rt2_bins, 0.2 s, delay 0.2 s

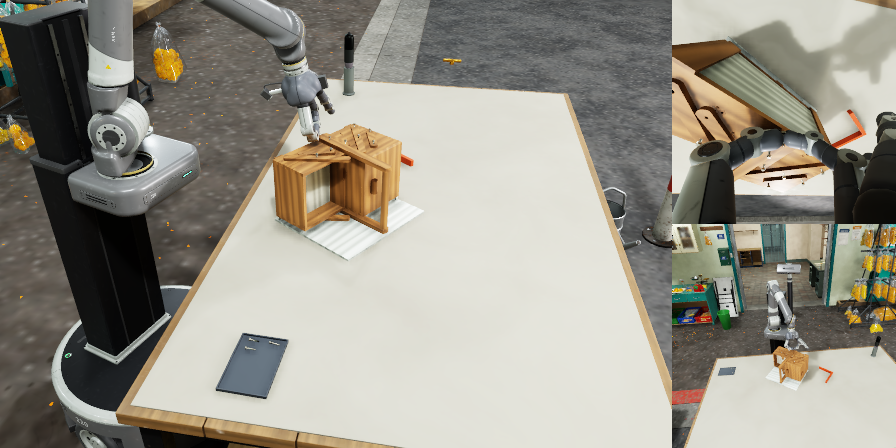R 440 290 192, 20 14 -97, -40 92 5, 0, tips 0 -13 158, 30 119 161, 0 9 160, -30 120 162. Base. Camera 1168 -934 855, -40 73 -55, 88 48 0

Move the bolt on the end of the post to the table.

0 128 128 131 128 128 128 255 128 128 128 128 127 129 128 128 128 128 126 129 128 128 128
